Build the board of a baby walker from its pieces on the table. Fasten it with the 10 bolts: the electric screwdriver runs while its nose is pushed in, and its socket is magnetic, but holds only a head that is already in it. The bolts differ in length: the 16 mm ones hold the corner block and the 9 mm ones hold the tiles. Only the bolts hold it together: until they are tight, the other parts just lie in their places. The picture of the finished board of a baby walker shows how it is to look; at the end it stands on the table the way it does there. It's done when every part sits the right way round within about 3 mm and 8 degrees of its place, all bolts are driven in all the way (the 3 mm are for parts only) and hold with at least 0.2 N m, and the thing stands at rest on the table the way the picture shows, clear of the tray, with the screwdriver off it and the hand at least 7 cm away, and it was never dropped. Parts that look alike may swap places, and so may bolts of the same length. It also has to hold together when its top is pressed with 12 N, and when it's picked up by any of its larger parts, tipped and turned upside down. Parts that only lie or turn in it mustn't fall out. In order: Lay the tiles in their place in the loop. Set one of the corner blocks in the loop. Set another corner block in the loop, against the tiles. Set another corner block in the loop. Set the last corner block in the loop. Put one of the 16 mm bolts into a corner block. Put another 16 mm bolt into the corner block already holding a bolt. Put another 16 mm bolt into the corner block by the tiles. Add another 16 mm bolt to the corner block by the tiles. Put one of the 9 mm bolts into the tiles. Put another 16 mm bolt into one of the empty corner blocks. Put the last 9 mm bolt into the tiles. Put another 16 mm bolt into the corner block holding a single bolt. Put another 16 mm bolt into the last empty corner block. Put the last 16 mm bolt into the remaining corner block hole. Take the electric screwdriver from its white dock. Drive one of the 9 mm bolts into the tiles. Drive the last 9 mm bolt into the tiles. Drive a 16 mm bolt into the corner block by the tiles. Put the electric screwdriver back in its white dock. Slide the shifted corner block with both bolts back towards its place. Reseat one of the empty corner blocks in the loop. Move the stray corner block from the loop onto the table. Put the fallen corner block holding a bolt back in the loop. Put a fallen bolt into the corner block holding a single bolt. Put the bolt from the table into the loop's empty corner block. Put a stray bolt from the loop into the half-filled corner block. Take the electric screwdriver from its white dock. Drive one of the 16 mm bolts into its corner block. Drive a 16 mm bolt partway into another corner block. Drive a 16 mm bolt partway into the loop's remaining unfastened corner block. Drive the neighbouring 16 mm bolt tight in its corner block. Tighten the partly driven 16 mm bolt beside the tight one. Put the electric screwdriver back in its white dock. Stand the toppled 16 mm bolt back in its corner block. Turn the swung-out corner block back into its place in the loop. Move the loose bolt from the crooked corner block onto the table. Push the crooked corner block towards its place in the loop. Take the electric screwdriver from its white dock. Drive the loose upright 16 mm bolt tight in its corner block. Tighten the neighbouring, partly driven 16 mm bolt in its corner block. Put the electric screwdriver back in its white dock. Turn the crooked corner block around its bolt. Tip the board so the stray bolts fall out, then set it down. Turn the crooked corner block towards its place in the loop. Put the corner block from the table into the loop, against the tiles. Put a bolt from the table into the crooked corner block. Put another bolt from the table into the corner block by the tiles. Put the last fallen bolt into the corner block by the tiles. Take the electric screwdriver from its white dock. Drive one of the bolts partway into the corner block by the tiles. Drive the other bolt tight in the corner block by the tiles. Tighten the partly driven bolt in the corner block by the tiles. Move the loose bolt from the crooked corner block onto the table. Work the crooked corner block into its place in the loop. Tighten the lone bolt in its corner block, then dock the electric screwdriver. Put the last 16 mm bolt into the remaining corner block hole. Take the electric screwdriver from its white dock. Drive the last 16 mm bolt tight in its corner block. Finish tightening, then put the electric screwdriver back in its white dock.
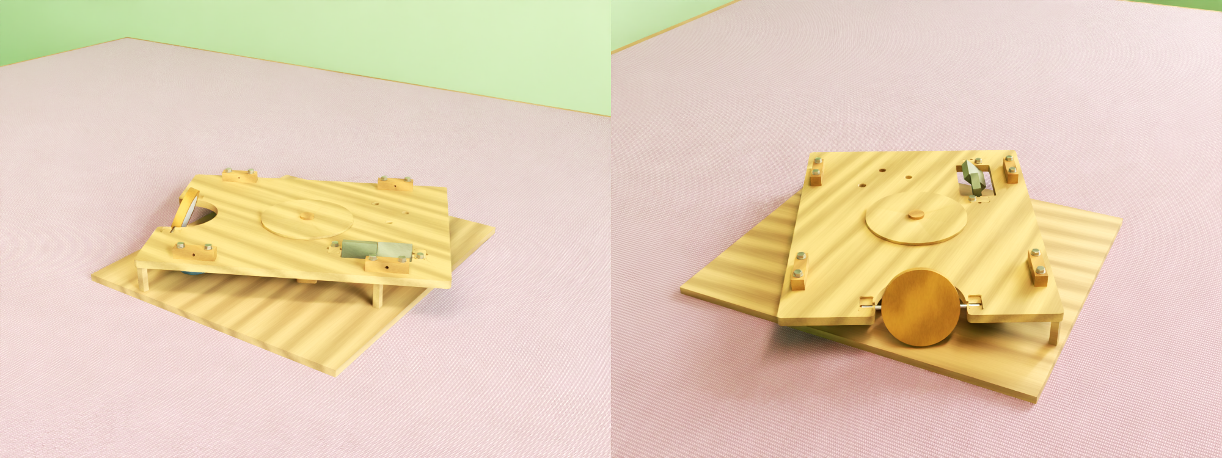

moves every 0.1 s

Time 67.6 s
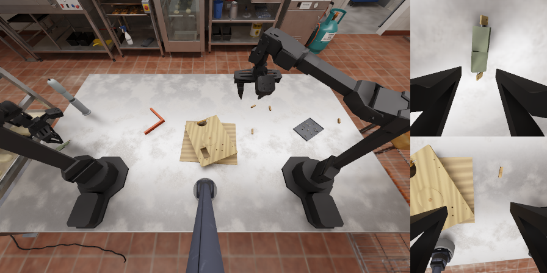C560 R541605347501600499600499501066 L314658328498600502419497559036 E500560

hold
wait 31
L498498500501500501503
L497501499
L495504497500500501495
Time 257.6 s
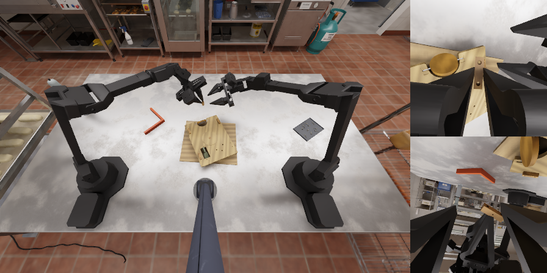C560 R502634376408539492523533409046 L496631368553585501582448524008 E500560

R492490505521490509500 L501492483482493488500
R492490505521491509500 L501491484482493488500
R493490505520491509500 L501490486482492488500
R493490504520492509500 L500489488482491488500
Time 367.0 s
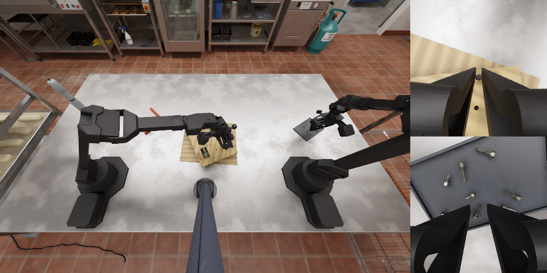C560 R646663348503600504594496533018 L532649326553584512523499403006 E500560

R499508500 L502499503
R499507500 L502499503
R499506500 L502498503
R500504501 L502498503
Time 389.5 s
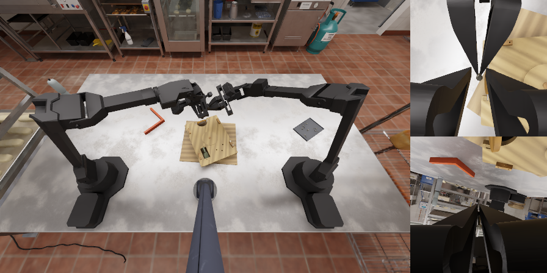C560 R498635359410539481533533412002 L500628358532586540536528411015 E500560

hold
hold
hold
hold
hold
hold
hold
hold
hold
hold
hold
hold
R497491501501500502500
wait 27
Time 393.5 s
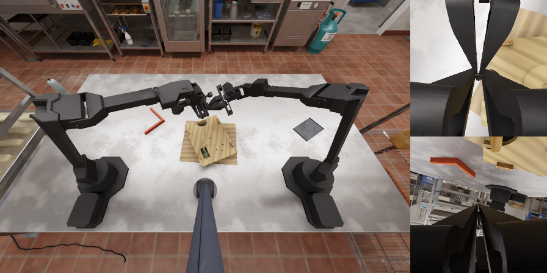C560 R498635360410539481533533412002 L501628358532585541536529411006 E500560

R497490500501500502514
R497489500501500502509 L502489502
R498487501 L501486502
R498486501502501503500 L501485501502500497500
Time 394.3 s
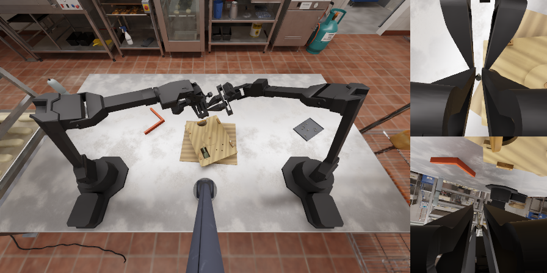C560 R499635360410539481533533412011 L500628358532585541536529411006 E500560

R534478514511499500500 L497475493501500496500
R543483521516498499500 L496474482499501497500
R548490525521497497500 L497477468496502497500
R550496525523496495500 L498487454493503499500
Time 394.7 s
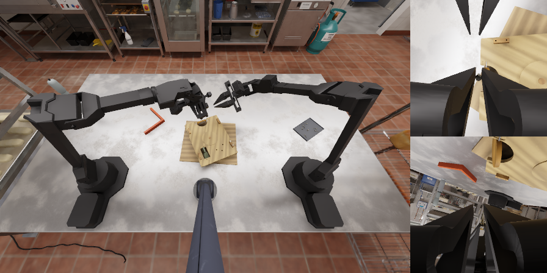C560 R510634365412544485536543417011 L499627355532586539535527410006 E500560

R550498524525496493500 L499498444490504500500
R551499523525495492500 L497504440489505501500
R551499522525495491500 L495506438488505501500
R553500522524494491500 L493507439488504501500
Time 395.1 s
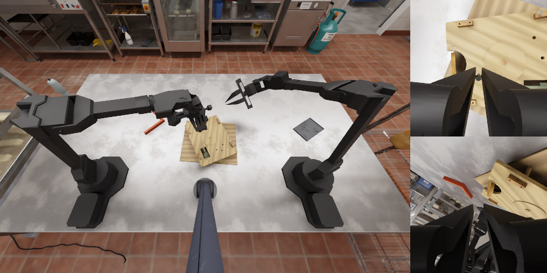C560 R527638373417555492545558433011 L499632337530592526530517406006 E500560

R554502520523494490507 L490508439488504502500
R556501517523493489500 L489510441488503502500
R557500515522492489500 L489512445489503502500
R558498513522491488500 L491517456491502502500
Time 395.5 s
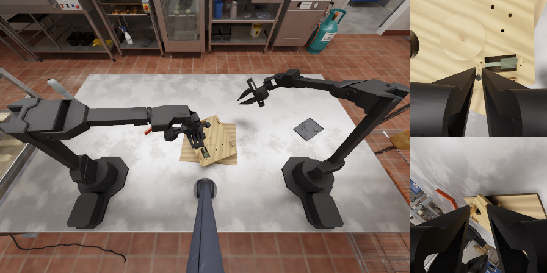C560 R544642379425566499558566452018 L496639318525596512525505403006 E500560

R559499511521491487500 L493522468494502502500
R561500509520490486500 L496521481496501501500
R562500508520489486500 L499517491
R564501506519488485500 L500512496
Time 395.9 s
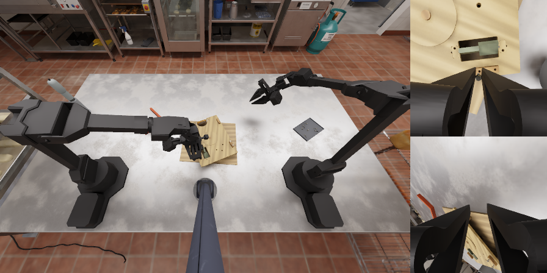C560 R563645382435576506572563473018 L493647310522597506523500403006 E500560

R565501504518488485500
R565502501516488484500
R565501498515487484500
R565500495514487483500 L502498499
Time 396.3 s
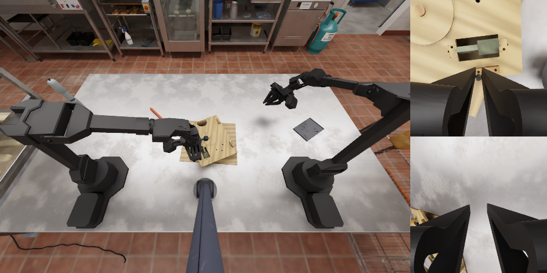C560 R584649382448585510585553494018 L493649310522597506524500403006 E500560

R566499493513486483500
R566499491512485482500
R565499488511485482500
R564499484509484482500
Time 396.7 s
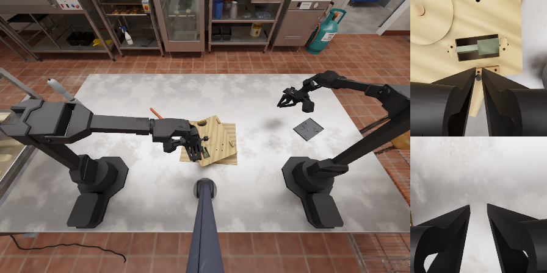C560 R605652379463592512592535515018 L493649310522597506524500403006 E500560

R563499481508484482500
R562498477506483482500
R561497474505483482500
R560495472503483482500
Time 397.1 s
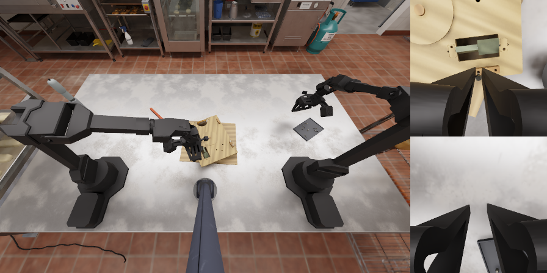C560 R625653372478597512592516535018 L493649310522597506524500403006 E500560

R559495471502483482500
R558497469500483483500
R556500467499483483500
R548507469498485486500
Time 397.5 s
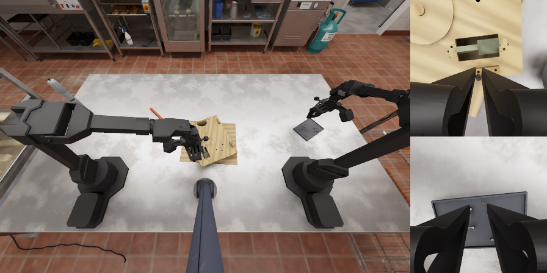C560 R643654361494600508585501553018 L493649310522597506524500403006 E500560

R538515475497488489500
R524518485498492493500
R513518493
R506514497
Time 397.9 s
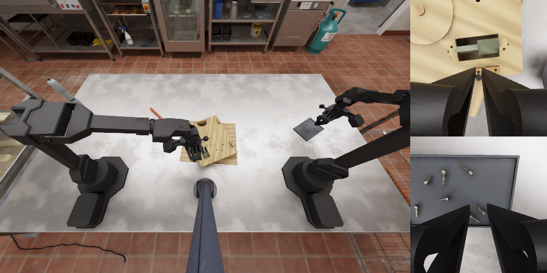C560 R653660355503600504578495562018 L493649310522597506524500403006 E500560

R503507499500499499500
hold
R501500500
hold
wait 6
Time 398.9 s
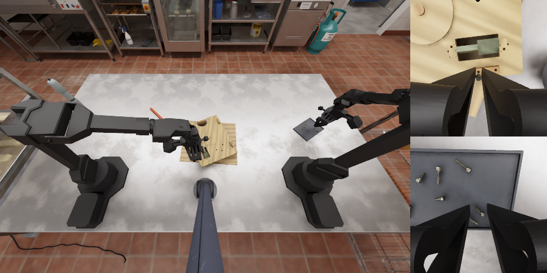C560 R653662355503600504578495563018 L493649310522597506524500403006 E500560

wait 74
R501499501
R500501501 L502497500
R498504501 L502499500
R498507501 L502500500
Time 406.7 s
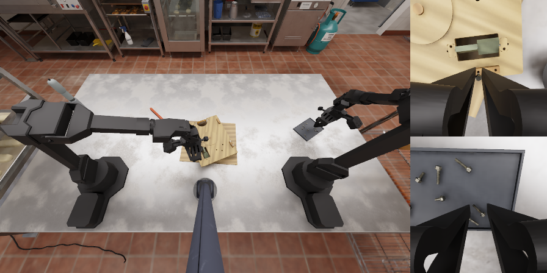C560 R653663355503600504578495563018 L493650310522597506524500403006 E500560

R498508501 L501502500
R498508501 L501502500
R499506501 L502502500
R499505500 L502501500
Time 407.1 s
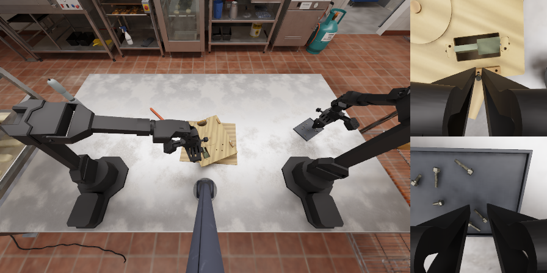C560 R653665355503600504578495563018 L493651309522597506524500403006 E500560

R500504500 L502501500
R500503500 L501501500
R500503501 L501501500
hold
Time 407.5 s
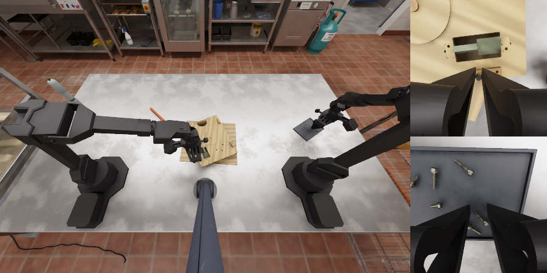C560 R653667355503600504578495563018 L493652309522597506524500403006 E500560

R500502500
hold
R499502500500500500482
hold
hold
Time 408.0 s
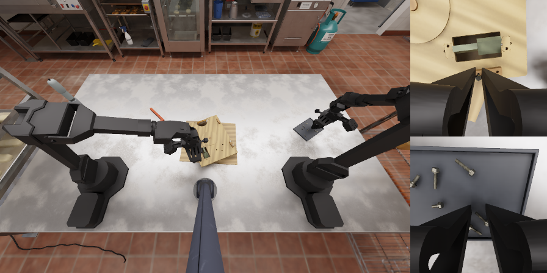C560 R652667354503600504577495563010 L493653309522597506524500403006 E500560

L502497500
hold
hold
hold
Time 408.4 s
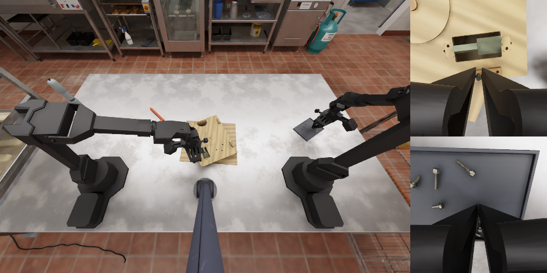C560 R652667355503600504577495563002 L493653309522597505524500403006 E500560

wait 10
R502495502501500499500 L502497500
R503486505503500499500 L502498499
R503475506 L502499499
R503463506503500498500 L503500499
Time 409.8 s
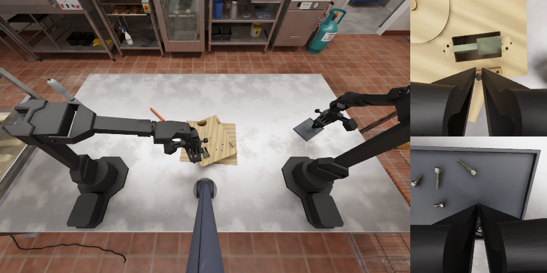C560 R652666354503600503577496564002 L493653309522597505524500403006 E500560

R504459506 L503500499
R503464505 L503501499
R503473505 L502500499
R503481506
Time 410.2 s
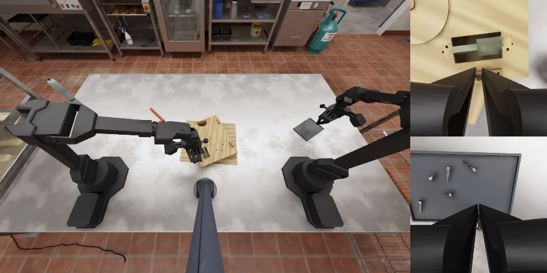C560 R652657354503600504577495563002 L493654310522597506524500403006 E500560

R503486506
L502498499
hold
hold
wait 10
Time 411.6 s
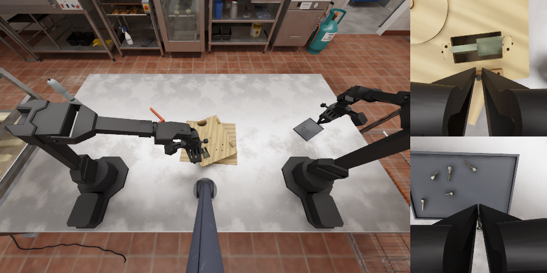C560 R652656354503600504577495563002 L493654309522597505524500403006 E500560

hold
hold
hold
hold
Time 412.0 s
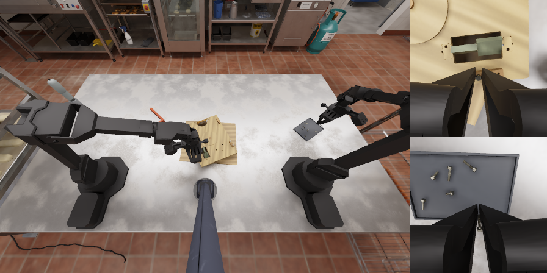C560 R652656354503600504577495563002 L493654309522597505524500403006 E500560

hold
hold
hold
hold
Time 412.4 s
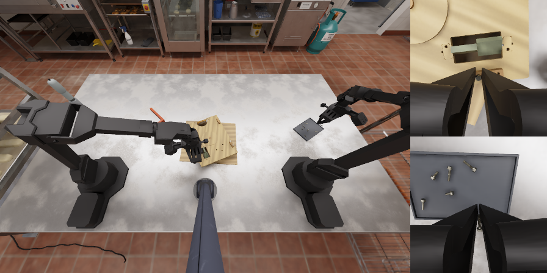C560 R652656354503600504577495563002 L493654309522597505524500403006 E500560

hold
hold
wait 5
R500492507503501499500 L502496500500500499514
R495495510503503501500 L503492500500500498505
